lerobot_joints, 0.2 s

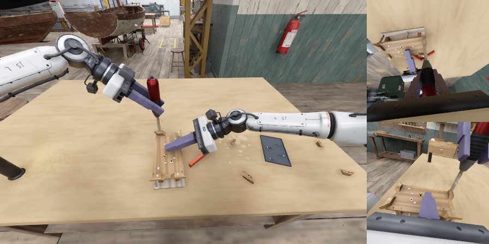R joints 84 39 -107 97 -28 31 -83, 446 42 847, -4 89 -46, 100 5 1, 0. L joints 94 44 -86 88 -54 64 132, 527 67 978, 5 -72 -70, 100 7 0, 36. Torso joints 277. Base. Camera 152 -3 1251, 73 -2 -68, -3 -100 0
{"right_j1.pos": 83.8, "right_j2.pos": 39.2, "right_j3.pos": -106.6, "right_j4.pos": 97.2, "right_j5.pos": -28.2, "right_j6.pos": 30.8, "right_j7.pos": -83.3, "right_grip.pos": 0, "left_j1.pos": 94.4, "left_j2.pos": 44.2, "left_j3.pos": -86.4, "left_j4.pos": 87.5, "left_j5.pos": -54.3, "left_j6.pos": 63.6, "left_j7.pos": 131.7, "left_grip.pos": 28, "t1.pos": 277.1, "forward.pos": 0.0, "left.pos": 0.0, "turn_left.pos": 0.0}

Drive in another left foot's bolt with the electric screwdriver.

{"right_j1.pos": 84.0, "right_j2.pos": 38.8, "right_j3.pos": -107.3, "right_j4.pos": 97.0, "right_j5.pos": -28.6, "right_j6.pos": 30.7, "right_j7.pos": -82.8, "right_grip.pos": 0, "left_j1.pos": 93.8, "left_j2.pos": 42.4, "left_j3.pos": -85.4, "left_j4.pos": 83.8, "left_j5.pos": -52.3, "left_j6.pos": 67.3, "left_j7.pos": 127.1, "left_grip.pos": 1, "t1.pos": 276.9, "forward.pos": 0.0, "left.pos": 0.0, "turn_left.pos": 0.0}
